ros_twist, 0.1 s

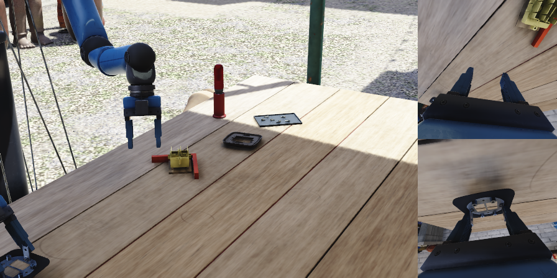R 648 -558 70, 64 3 -77, -6 100 0, 70. L 617 -86 135, 17 -23 -96, 81 59 0, 61. Base. Camera 1519 -1169 740, -50 77 -39, 84 54 -2

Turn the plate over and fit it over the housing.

right_twist: {linear: {x: 0.000, y: 0.000, z: 0.000}, angular: {x: 0.00, y: 0.00, z: 0.00}}
right_gripper: {position: 0.060}
left_twist: {linear: {x: 0.000, y: 0.000, z: 0.000}, angular: {x: 0.00, y: 0.00, z: 0.00}}
left_gripper: {position: 0.061}
cmd_vel: {linear: {x: 0.000, y: 0.000}, angular: {z: 0.00}}
